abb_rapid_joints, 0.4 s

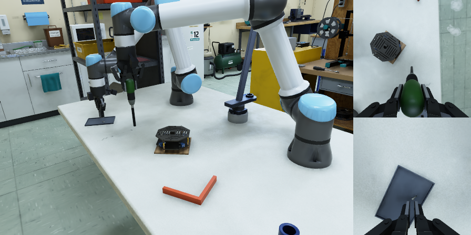R joints -16 15 120 136 90 -15, 566 -425 816, 2 -1 -100, 1 100 -1, 8. L joints 36 25 70 96 91 121, 530 -81 1032, 1 1 -100, 100 -9 1, 36. Camera 917 860 1295, -50 -78 -38, -83 55 -5
T_ROB_R: MoveAbsJ [-15.9,14.9,120.4,136.3,89.9,-15.2], vmax, fine, tool0;
T_ROB_R: g_MoveTo 7.8;
T_ROB_L: MoveAbsJ [35.8,25.4,69.8,95.5,90.6,120.7], vmax, fine, tool0;
T_ROB_L: g_MoveTo 36.1;

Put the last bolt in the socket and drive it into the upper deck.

T_ROB_R: MoveAbsJ [-16.4,14.5,121.5,137.6,88.8,-45.0], vmax, fine, tool0;
T_ROB_R: g_MoveTo 8.9;
T_ROB_L: MoveAbsJ [35.8,25.4,69.7,95.4,90.6,120.7], vmax, fine, tool0;
T_ROB_L: g_MoveTo 26.4;
